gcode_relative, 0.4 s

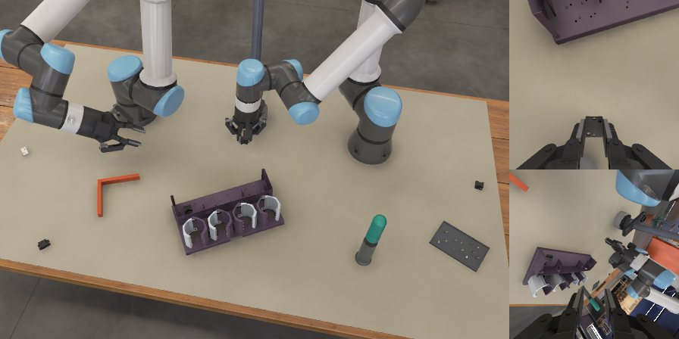R 381 -257 1040, -30 76 -58, -73 21 65, 29. L 163 2 843, 3 -7 -100, 23 -97 7, 23. Camera 1122 219 2011, -58 -11 -81, -19 98 0

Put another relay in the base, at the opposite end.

T1 G91 G1 X-32.8 Y3.8 Z29.8 A-4.9 B36.3 C-17.7 S29.5
T2 G91 G1 X33.1 Y-43.5 Z77.4 A-20.6 B-16.1 C-12.6 S12.9
